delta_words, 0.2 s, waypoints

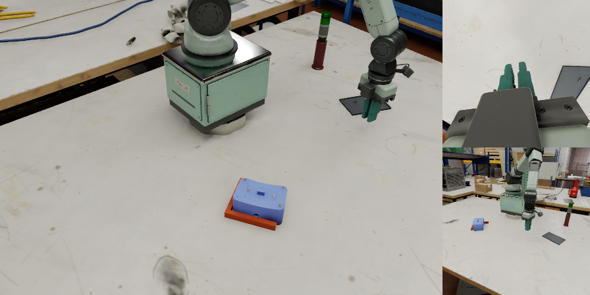R 437 715 986, 1 100 0, -47 0 88, 11. Camera 816, 0 65 76, 100 0 0

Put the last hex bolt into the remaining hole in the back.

R right 11 down 3 away 52 cw 4
